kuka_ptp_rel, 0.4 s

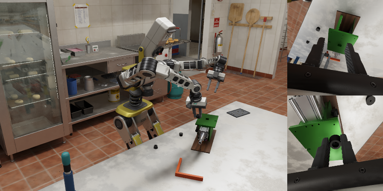R joints 122 19 -130 98 -47 47 -55, 445 -28 161, 0 31 -95, -95 -29 -10, 21. L joints 78 66 -60 107 -66 89 -31, 404 224 243, 0 -51 -86, 97 22 -14, 40. Torso joints 351. Base. Camera 1068 -1264 798, -60 72 -35, 77 64 -1

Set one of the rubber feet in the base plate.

R: PTP_REL {A1 -1.34, A2 -8.60, A3 1.57, A4 -6.38, A5 -6.47, A6 13.01, A7 13.85}
R: GRIP(0.5)
L: PTP_REL {A1 3.90, A2 -1.14, A3 -4.79, A4 1.96, A5 -16.68, A6 14.51, A7 -10.86}
SET_torso({t1 -1.0})
